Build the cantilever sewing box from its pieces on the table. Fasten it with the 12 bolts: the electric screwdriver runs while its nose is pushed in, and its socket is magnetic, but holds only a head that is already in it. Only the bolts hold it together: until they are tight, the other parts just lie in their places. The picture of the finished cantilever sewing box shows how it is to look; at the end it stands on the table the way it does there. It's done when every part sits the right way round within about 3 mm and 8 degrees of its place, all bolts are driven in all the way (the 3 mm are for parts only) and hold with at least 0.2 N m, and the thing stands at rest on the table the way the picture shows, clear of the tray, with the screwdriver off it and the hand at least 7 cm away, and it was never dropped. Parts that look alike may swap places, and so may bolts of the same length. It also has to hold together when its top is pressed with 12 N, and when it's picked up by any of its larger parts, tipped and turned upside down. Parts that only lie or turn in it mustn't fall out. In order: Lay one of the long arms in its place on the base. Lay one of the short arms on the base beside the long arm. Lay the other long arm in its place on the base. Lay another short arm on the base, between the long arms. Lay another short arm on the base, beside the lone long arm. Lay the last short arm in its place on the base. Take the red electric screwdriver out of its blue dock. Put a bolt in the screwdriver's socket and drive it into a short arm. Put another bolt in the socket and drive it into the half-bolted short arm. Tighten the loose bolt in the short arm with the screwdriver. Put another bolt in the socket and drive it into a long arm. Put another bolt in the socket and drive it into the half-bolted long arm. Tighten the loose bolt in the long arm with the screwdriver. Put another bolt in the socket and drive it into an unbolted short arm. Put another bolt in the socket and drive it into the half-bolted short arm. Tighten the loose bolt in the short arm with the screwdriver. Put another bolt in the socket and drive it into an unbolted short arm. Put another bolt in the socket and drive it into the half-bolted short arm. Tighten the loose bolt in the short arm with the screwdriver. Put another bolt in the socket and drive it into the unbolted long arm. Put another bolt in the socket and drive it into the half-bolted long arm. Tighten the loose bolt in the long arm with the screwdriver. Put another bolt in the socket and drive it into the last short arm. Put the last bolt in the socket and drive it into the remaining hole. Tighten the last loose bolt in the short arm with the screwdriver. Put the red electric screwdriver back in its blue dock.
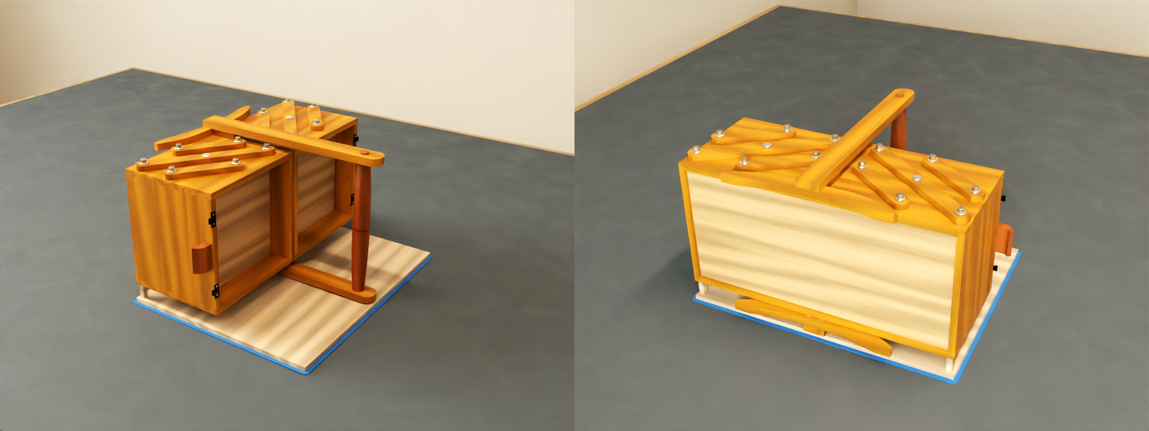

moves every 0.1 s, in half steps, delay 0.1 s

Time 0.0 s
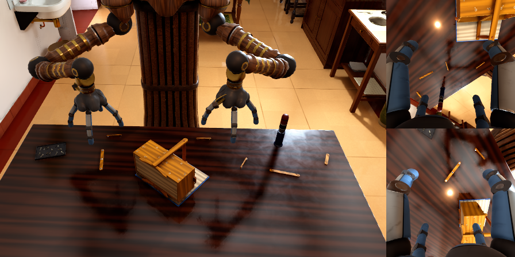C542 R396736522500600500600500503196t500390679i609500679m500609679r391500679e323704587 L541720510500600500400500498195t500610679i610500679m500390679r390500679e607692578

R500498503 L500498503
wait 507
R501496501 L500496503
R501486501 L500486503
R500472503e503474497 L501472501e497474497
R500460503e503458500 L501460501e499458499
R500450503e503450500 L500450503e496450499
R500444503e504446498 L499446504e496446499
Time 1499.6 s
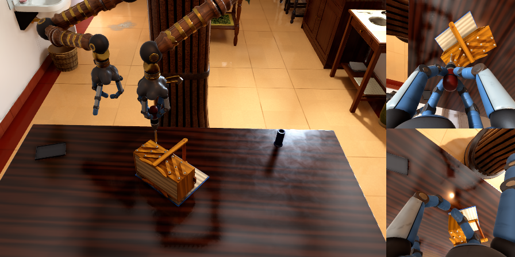C542 R402735570500600500597500477009t500486663i646500657m500514663r354500658e323678637 L461715516497600503587504451028t500523677i522500677m500476678r476500678e547595554

Lt503473483
Lt503473483
Lt503473483
Lt503473483
Lt503473483
Lt503473483
Lt503473483
Lt503473484
Lt503473484
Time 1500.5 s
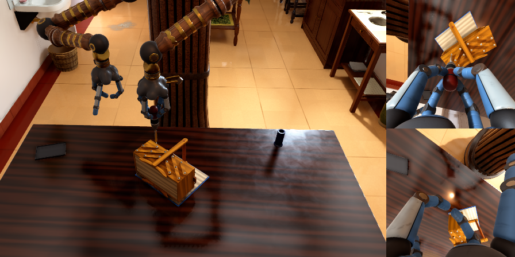C542 R402735570500600500597500477009t500486663i646500657m500514663r354500658e323678637 L461715516497600503587504451028t500523677i522500677m501476678r476500678e547595554

Lt503473483
Lt503473483
Lt503473483i462499473
Lt503473483
Lt503473483
Lt503473483
Lt503473483
Lt503473483
Lt503473483
Lt503473483
Lt503473483
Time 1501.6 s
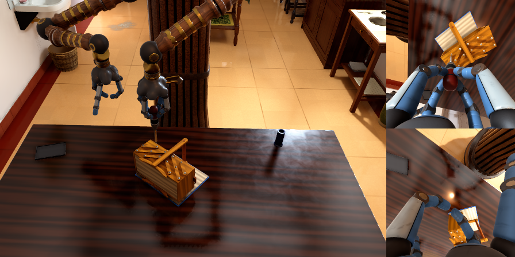C542 R402735570500600500597500477009t500486663i646500657m500514663r354500658e323678637 L461715516497600503587504451028t500523678i522500677m501476678r476500678e547595554

Lt503473483
Lt503473483
Lt503473483
Lt503473483
Lt503473483
Lt503473483
Lt503473483
Lt503473483
Lt503473483
Lt503473483
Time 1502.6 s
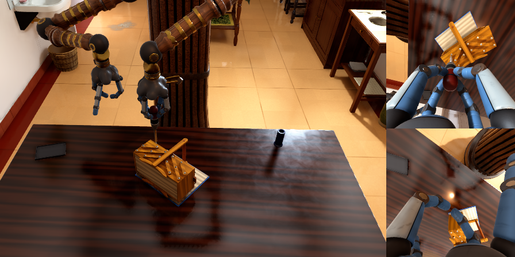C542 R402735570500600500597500477009t500486663i646500657m500514663r354500658e323678637 L461715516497600503587504451028t500523678i522500677m501476678r476500678e547595554

Lt503473483
Lt503473483
Lt503473483
Lt503473483
Lt503473483
Lt503473483
Lt503473482
Lt503473482
Lt503473483
Lt503473483
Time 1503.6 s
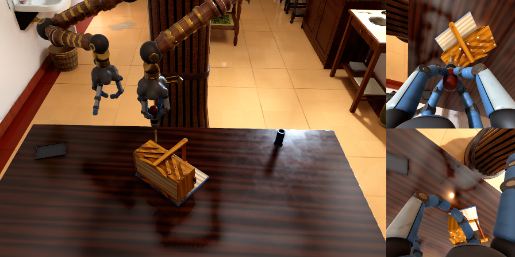C542 R402735570500600500597500477009t500486663i646500657m500514663r354500658e323678637 L461715516497600503587504451028t500523678i522500677m501476678r476500678e547595554

Lt503473483
Lt503473483
Lt503473483
Lt503473483
Lt503473483
Lt503473483
Lt503473483
Lt503473483i462498473
Lt503473483
Lt503473483
Lt503473483i462499473m500542470
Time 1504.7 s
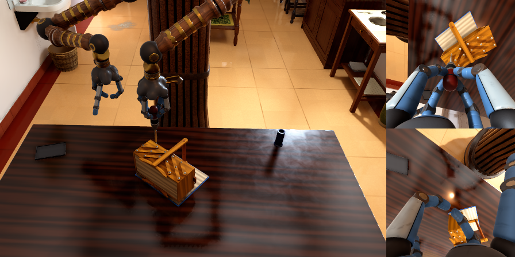C542 R402735570500600500597500477009t500486663i646500657m500514663r354500658e323678637 L461715516497600503587504451028t500523678i522500677m500476678r476500678e547595554

Lt503473483
Lt503473483
Lt503473483m500542469
Lt503473483
Lt503473483
Lt503473483
Lt503473483
Lt503473483
Lt503473483
Lt503473483
Lt503473483
Lt503473483
Lt503473483
Lt503473483
L504502504t503473483e504520493
L506506503t503473483e507528490
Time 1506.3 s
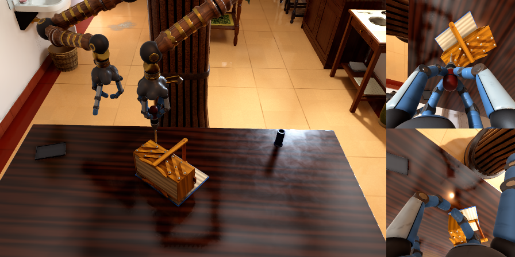C542 R402735570500600500597500477009t500486663i646500657m500514663r354500658e323678637 L461715516497600503587504451028t500523678i522500677m500476678r476500678e547595554

L506508503t503473483e507530490
L506506503t503473483e507528490
L504506504t503473483e507528490
L503504503t503473483
Lt503473483
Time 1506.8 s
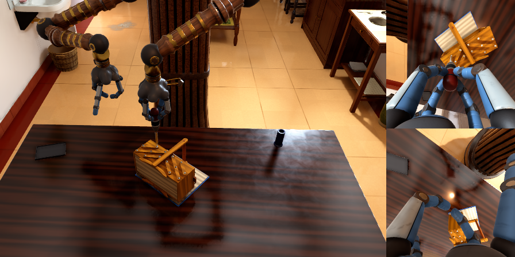C542 R402734570500600500597500477009t500486663i646500657m500514663r354500658e323678637 L462718517497600503587504451028t500523678i522500677m500476678r476500678e550601552

Lt503473483
Lt503473483
Lt503473483
Lt503473483
Lt503473483
Lt503473483
Lt503473483
Lt503473483
Lt503473483
Lt503473483m500542470
Lt503473483
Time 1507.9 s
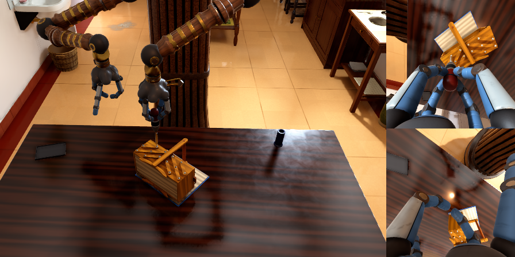C542 R402735570500600500597500477009t500486663i646500657m500514663r354500658e323678637 L462718516497600503587504451028t500523678i522500677m500476678r476500678e550601552

Lt503473483
Lt503473483
Lt503473483
Lt503473483
Lt503473483
Lt503473483
Lt503473483
Lt503473483
Lt503473483
Lt503473483
Lt503473483
Lt503473483
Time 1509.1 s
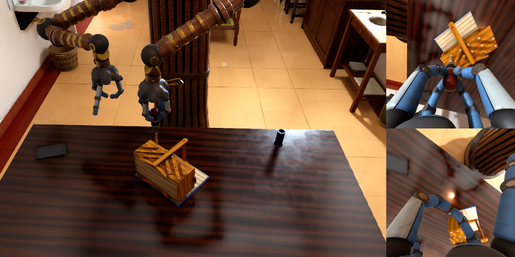C542 R402735570500600500597500477009t500486663i646500657m500514663r354500658e323678637 L462718516497600503587504451028t500523678i522500677m500476678r476500678e550601552

Lt503473483
Lt503473483
Lt503473483
Lt503473483
Lt503473483
Lt503473483
Lt503473483
Lt503473483
Lt503473483
Lt503473483
Lt503473483
Lt503473483
Lt503473483
Lt503473483
Lt503473483
Lt503473483
Lt503473483
Lt503473483
Lt503473483
Lt503473483
Lt503473483
Lt503473483
L503498503t503473483
L502502504t503473483
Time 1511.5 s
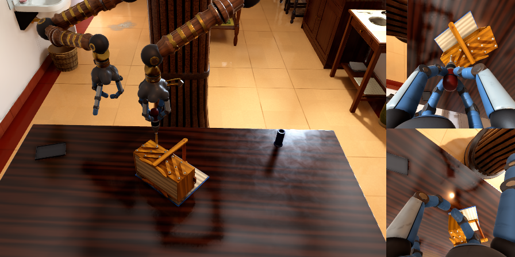C542 R402735570500600500597500477009t500486663i646500657m500514663r354500658e323678637 L462718516497600503587504451028t500523678i522500677m500476678r476500678e550601552

L502504504t503473483
Lt503473483
L501500501t503473483
Lt503473483
L503498503t503473483
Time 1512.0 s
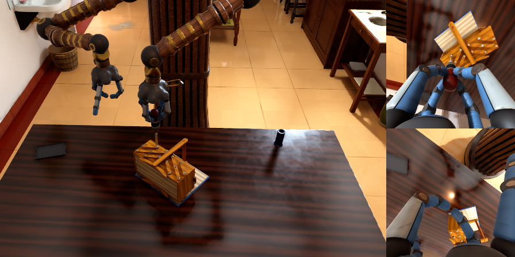C542 R402735570500600500597500477009t500486663i646500657m500514663r354500658e323678637 L462719517497600503587504451028t500523678i522500677m500476678r476500678e550602552

L503498503t503473482
L503500503t503473482
L503502503t503473483
Lt503473483r538499473
L503500503t503473483
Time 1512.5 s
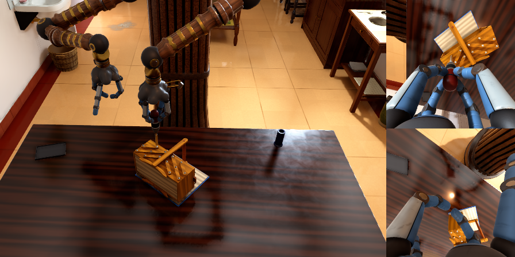C542 R402735570500600500597500477009t500486663i646500657m500514663r354500658e323678637 L462720517497600503587504451028t500523678i522500677m500476678r476500678e550602552

L502500504t503473483
L502502504t503473482
Lt503473482
Lt503473483
Lt503473483
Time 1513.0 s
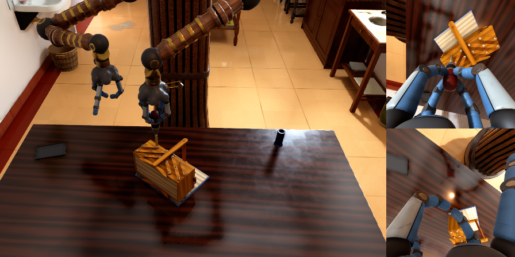C542 R402735570500600500597500477009t500486663i646500657m500514663r354500658e323678637 L462721517497600503587504451028t500523678i522500677m500476678r476500678e550603551

Lt503473483
Lt503473483
Lt503473483
Lt503473483
Lt503473483
Lt503473483
Lt503473483
Lt503473483
Lt503473483
Lt503473483
Lt503473483
Lt503473483
Lt503473482
Lt503473483
Lt503473483
Lt503473483
Lt503473482
Lt503473482
Lt503473483
Lt503473483
Lt503473483
Lt503473482
Lt503473482
Lt503473483
Lt503473483
Lt503473482
Lt503473482
L501498501t503473483
Lt503473483
Lt503473482
Lt503473482
Lt503473482
Lt503473482
Lt503473482
Lt503473482
Lt503473482
Lt503473482
Lt503473482
Lt503473482
Lt503473482
Lt503473482
Lt503473482
Lt503473482
Lt503473482
Lt503473482
Lt503473482
Lt503473482
Lt503473482
Lt503473482
Lt503473482
Lt503473482
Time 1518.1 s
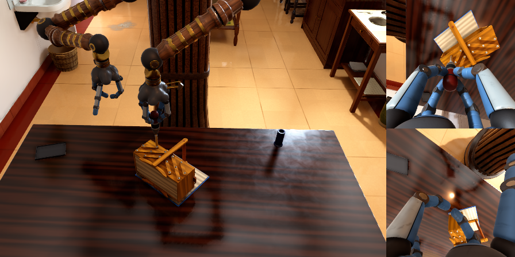C542 R402735570500600500597500477009t500486663i646500657m500514663r354500658e323678637 L462721517497600503587504451028t500523677i522500677m500476678r476500678e550603551

Lt503473482
Lt503473482
Lt503473482
Lt503473482
Lt503473483
Lt503473483
Lt503473482
Lt503473482
Lt503473482
L503492503t503473483
L503490503t503473483
Lt503473483
Lt503473482
Lt503473482
Lt503473483
Lt502473483
Lt503473483
Lt503473483
Lt503473483
Lt503473483
Lt502473483
Lt502473483
Lt502473483r539499472
Lt502473483
Lt502473483
Lt503473483
Lt503473483
Lt503473483
Lt503473483
Lt503473483
Lt503473483
Lt503473483
Lt503473483
Lt503473483
Lt503473483
Lt503473483
Lt503473483
Lt503473483
Lt503473483
Lt503473483
Lt503473483
L501500501t503473483
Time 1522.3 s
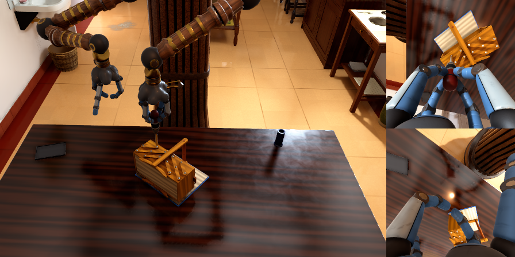C542 R402735570500600500597500477009t500486663i646500657m500514663r354500658e323678637 L462720517497600503587504451028t500523677i522500677m501476678r476500678e550603552

L501502501t503473483
Lt503473483
L503498503t503473483
Lt503473483
L503496503t503473483
Lt503473483
Lt503473483
Lt503473483
Lt503473483
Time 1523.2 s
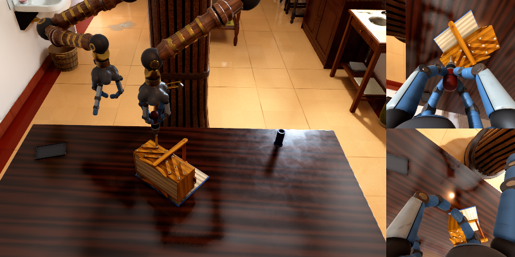C542 R402735570500600500597500477009t500486663i646500657m500514663r354500658e323678637 L462721516497600503587504451028t500523677i522500677m500476678r476500678e550603551

Lt503473483
Lt503473483
Lt503473483m499542470
Lt503473483
Lt503473483
Lt503473483
Lt503473483
Lt503473483
Lt503473483
Lt503473483
Lt503473483
Lt503473483
Lt503473483
Lt503473483
Lt503473483
Lt503473483
Lt503473483
Lt503473483
Lt503473483
Lt503473483
Lt502473483
Lt502473483
Lt502473483
Lt502473483
Lt502473483
L503498503t502473483
Lt502473483
Lt502473483
Lt502473483
Lt502473483
Lt502473483
Lt502473483
Lt502473483
Lt502473483
Lt502473483
Lt502473483
Lt502473483
Lt502473483
Lt502473483
Lt502473483
Lt502473483
Lt502473483m500542470
Lt502473483
Lt502473483
Lt502473483
Lt502473483
Lt502473483
Lt502473483
Lt502473483
Lt502473483
Lt502473483
Lt502473483
Lt502473483
Lt502473483
Lt502473483
Lt502473483
Lt502473483
Lt502473483
Lt502473483
Lt502473483
Lt502473483
Lt502473483
L501500501t502473483
L501502501t502473483m499542470
Lt502473483
L503502503t502473483
Lt502473483
L503504503t502473483
Lt502473483
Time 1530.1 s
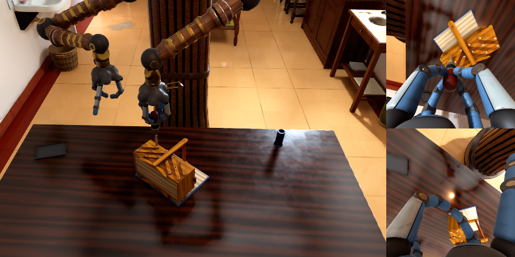C542 R402735570500600500597500477009t500486663i646500657m500514663r354500658e323678637 L462722516497600503587504451028t500523677i522499677m500476678r476500678e549604551

Lt502473483
Lt502473483
Lt502473483
Lt502473483
Lt502473483
Lt502473483
Lt502473483
L503504503t502473483
Lt502473483
Lt502473483
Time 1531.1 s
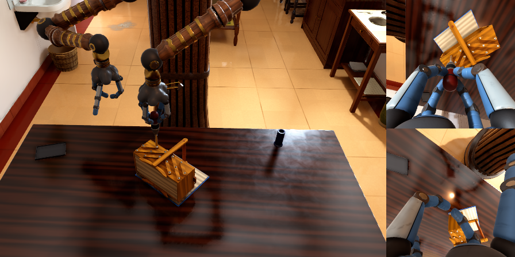C542 R402734570500600500597500477009t500486663i646500657m500514663r354500658e323678637 L461722516497600503587504451027t500523677i522499677m500476678r476500678e549604551

Lt502473483
Lt502473483
Lt502473483
Lt502473483
L504504504t502473483m500542470
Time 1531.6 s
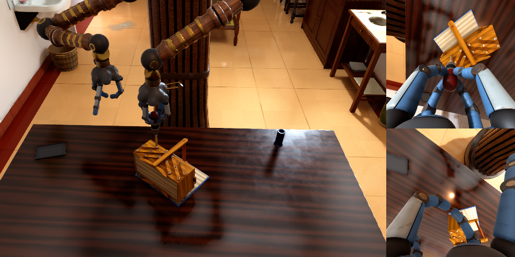C542 R402735570500600500597500477009t500486663i646500657m500514663r354500658e323678637 L461722516497600503587504451027t500523677i522499677m500476678r476500678e549604551

Lt502473483
Lt502473483
L504504501t502473483
Lt502473483
Lt502473483
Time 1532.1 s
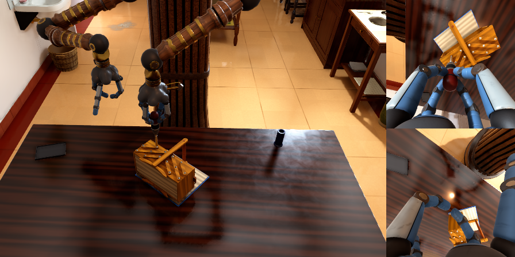C542 R402734570500600500597500477009t500486663i646500657m500514663r354500658e323678637 L462722516497600503587504451027t500523677i522499677m500476678r476500678e549604551

Lt502473483
L503504503t502473483
Lt502473483
Lt502473483
Lt502473483
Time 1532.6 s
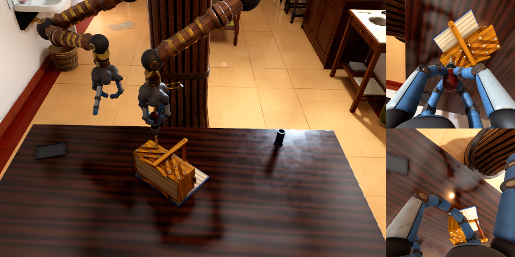C542 R402734570500600500597500477009t500486663i646500657m500514663r354500658e323678637 L462722516497600503587504451027t500523677i522499677m500476678r476500678e549604551

L504504501t502473483
Lt502473483
Lt502473483
Lt502473483i463499474
Lt502473483
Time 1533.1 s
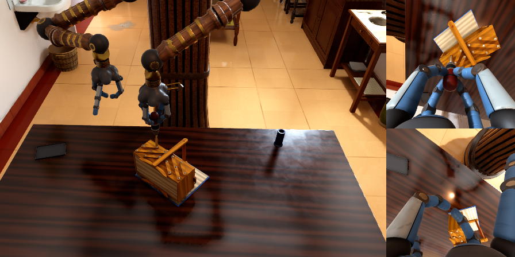C542 R402734570500600500597500477009t500486663i646500657m500514663r354500658e323678637 L462722516497600503587504451027t500523677i522499677m500476678r476500678e549604551

Lt502473483
Lt502473483
Lt502473483
Lt502473483
Lt502473483
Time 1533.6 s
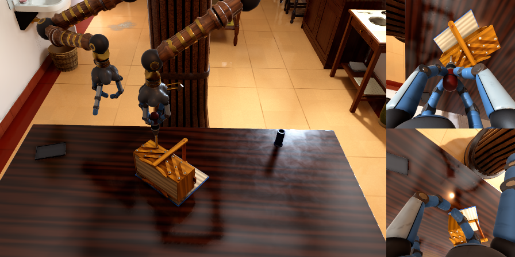C542 R402734570500600500597500477009t500486663i646500657m500514663r354500658e323678637 L462723516497600503587504451027t500523677i522499677m501476678r476500678e549604551

Lt502473483
Lt502473483
Lt502473483
Lt502473483
Lt502473483
Lt502473483
Lt502473483
Lt502473483
Lt502473483
Lt502473483
Lt502473483
Lt502473483
Lt502473483
Lt502473483
Lt502473483
Lt502473483
Lt502473483
Lt502473483
Lt502473483
Lt502473483
Lt502473483
Lt502473483
Lt502473483
L504504504t502473483
Lt502473483
Lt502473483
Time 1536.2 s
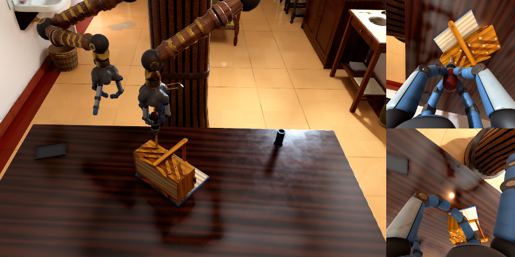C542 R402734570500600500597500477009t500486663i646500657m500514663r354500658e323678637 L462723516497600503587504451027t500523677i522499677m501476678r476499678e549604551

Lt502473483
L503504503t502473483
Lt502473483
Lt502473483
Lt502473483
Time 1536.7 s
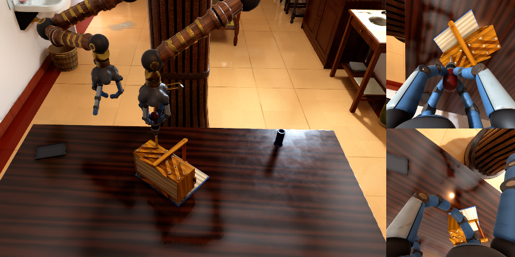C542 R402734570500600500597500477009t500486663i646500657m500514663r354500658e323678637 L462723516497600503587504451027t500523677i522499677m501476678r476499678e549604551

Lt502473483m499542470
L503504503t502473483
Lt502473483
Lt502473483
Lt502473483
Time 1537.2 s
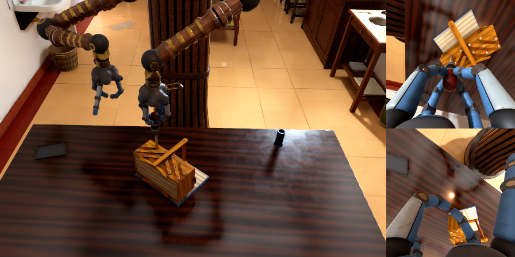C542 R402734570500600500597500477009t500486663i646500657m500514663r354500658e323678637 L462723516497600503587504451027t500523677i522499677m500476678r476500678e549604551

Lt502473483
L504504501t502473483
Lt502473483
L503504503t502473483
Lt502473483
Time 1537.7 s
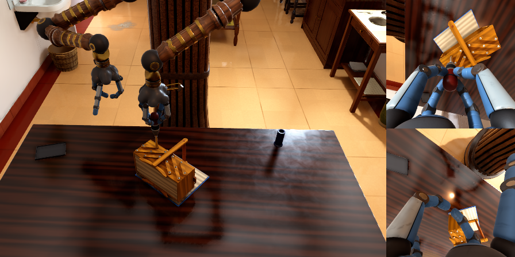C542 R402734570500600500597500477009t500486663i646500657m500514663r354500658e323678637 L462723516497600503587504451027t500523677i522499677m500476678r476500678e549604551

Lt502473483
Lt502473483
Lt502473483
Lt502473483
Lt502473483
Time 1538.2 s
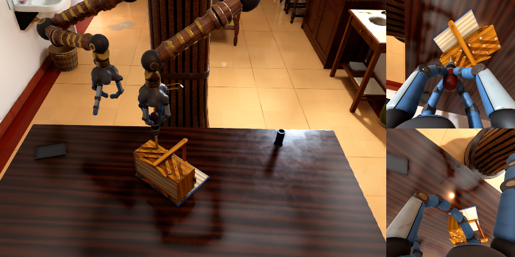C542 R402734570500600500597500477009t500486663i646500657m500514663r354500658e323678637 L462723516497600503587504451027t500523677i522499677m500476678r476500678e549604551

L503504503t502473483m500542470
Lt502473483
Lt502474483i465503475m506542470r540495472
Lt502474483i466506475r541492471
Lt502473483
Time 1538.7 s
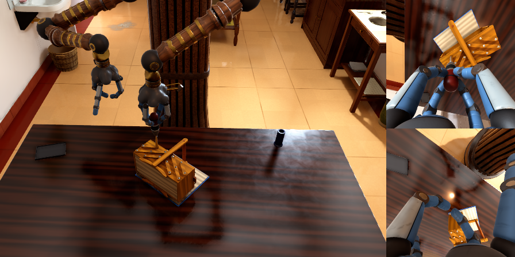C542 R402734570500600500597500477009t500486663i646500657m500514663r354500658e323678637 L461723516497600502587504452027t500523677i521498677m497476678r475501678e549604551

Lt502473483i465502476
L504504501t502473483i465501476r539497472
Lt502473483
Lt502473483
L503504503t502473483i464501475
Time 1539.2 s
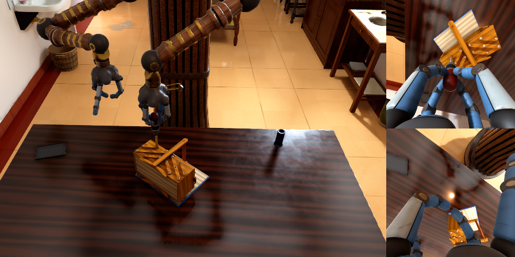C542 R402734570500600500597500477009t500486663i646500657m500514663r354500658e323678637 L462723516497600503587504451028t500523677i522499677m500476678r476499677e549605551

Lt502473483
Lt502473483
Lt502473483
Lt502473483
Lt502473483
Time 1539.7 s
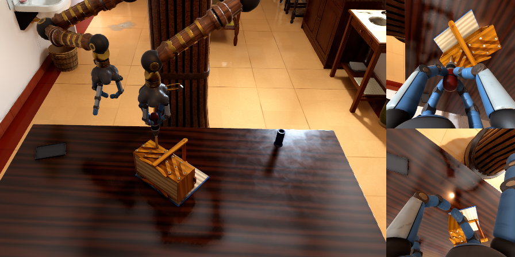C542 R402734570500600500597500477009t500486663i646500657m500514663r354500658e323678637 L462723516497600503587504451028t500523677i522499677m500476678r476499677e549605551

Lt502473483
L503500503t502473483
L503496503t502473483
L504492501t502473483
L504490501t502473483
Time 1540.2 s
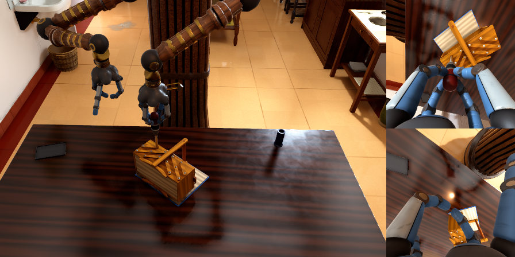C542 R402735570500600500597500477009t500486663i646500657m500514663r354500658e323678637 L462723516497600503587504451028t500523677i522499677m500476678r476499678e549604551

L503488503t502473483i463501474
L502482504t502473483m501543469
L502480504t502473483i463500474
L503484503t502473483m501542469
L501490501t502473483r538498473
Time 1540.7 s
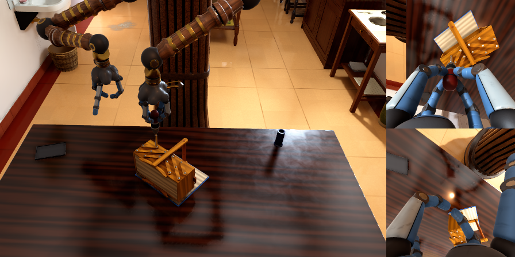C542 R402734570500600500597500477009t500486663i646500657m500514663r354500658e323678637 L462720517497600503587504451028t500523678i522500678m501476678r476499677e550603552

L501494501t502473483
Lt502473483
Lt502473483m500542469
Lt502473483
Lt502473483
Lt502473483
Lt502473483
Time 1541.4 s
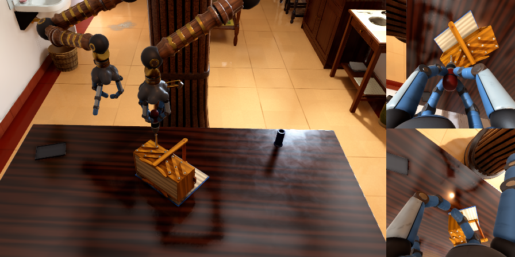C542 R402734570500600500597500477009t500486663i646500657m500514663r354500658e323678637 L462720516497600503587504451028t500523678i522500678m501476678r476499677e550602552

Lt502473482
Lt502473482
Lt502473482
Lt502473482
Lt502473483
Lt502473483i463499474
Lt502473483
Lt502473482i462499473r538499473
Lt502473482
Lt502473482
Lt502473482
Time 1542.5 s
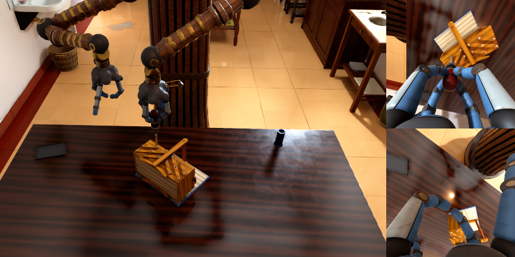C542 R402735570500600500597500477009t500486663i646500657m500514663r354500658e323678637 L462720516497600503587504451028t500523677i522499677m501476678r476499677e550602552

Lt502473482
Lt502473483
Lt502473483
Lt502473483
Lt502473483
Lt502473483
Lt502473483
Lt502473483r538499474
Lt502473483
Lt502473483
Lt502473483
Lt502473483
Lt502473483
Lt502473483
Lt502473483
Lt502473483
Lt502473483
Lt502473483
Lt502473483
Lt502473483
Lt502473483
Lt502473483
Lt502473483
Lt502473483
Lt502473483
Lt502473483
Lt502473483
Lt502473482m500542469
Lt502473482
Lt502473482
Lt502473483
Lt502473483
Lt502473482r538498474
Lt502473482
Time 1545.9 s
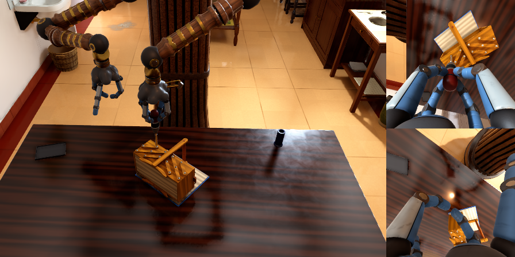C542 R402735570500600500597500477009t500486663i646500657m500514663r354500658e323678637 L462720516497600503587504451028t500523677i522499677m500476678r476500678e550602552

Lt502473482
Lt502473482
Lt502473482
Lt502473482
Lt502473482
Lt502473482
Lt502473482
Lt502473482
Lt502473482i462500472
Lt502473482
Lt502473482
Lt502473482
Lt502473482
Lt502473482m501542469
Lt502473482
Lt502473482
Lt502473482
Lt502473482
Lt502473482
Lt502473482
Lt502473482
Lt502473482
L500492503t502473482
L496480504t502473482
L486472503t502473482
